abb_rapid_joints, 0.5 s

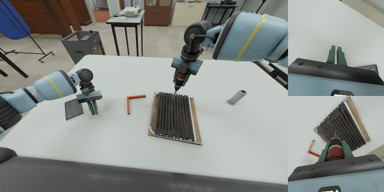R joints 134 25 -106 79 -71 84 82, 579 -139 206, -3 3 -100, -51 -86 0, 37. L joints 96 47 -80 77 106 -105 49, 456 310 47, -57 -21 -79, -33 94 -1, 8. Torso joints 388. Base. Head 5 50. Camera 199 6 527, 64 5 -76, 8 -100 0
T_ROB_R: MoveAbsJ [134.5,25.0,-106.1,79.2,-71.4,84.4,82.1], vmax, fine, tool0;
T_ROB_R: g_MoveTo 37.3;
T_ROB_L: MoveAbsJ [96.4,47.3,-80.5,76.8,105.7,-104.9,49.3], vmax, fine, tool0;
T_ROB_L: g_MoveTo 7.7;
Set_torso [387.9];
Set_base [0.0,0.0,0.0];
Set_head [4.9,49.7];

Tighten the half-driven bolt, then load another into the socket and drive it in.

T_ROB_R: MoveAbsJ [131.3,27.3,-105.6,61.6,-73.7,88.6,53.4], vmax, fine, tool0;
T_ROB_R: g_MoveTo 25.1;
T_ROB_L: MoveAbsJ [98.7,66.5,-82.1,100.6,81.6,-87.7,7.3], vmax, fine, tool0;
T_ROB_L: g_MoveTo 8.9;
Set_torso [384.5];
Set_base [0.1,-0.1,0.0];
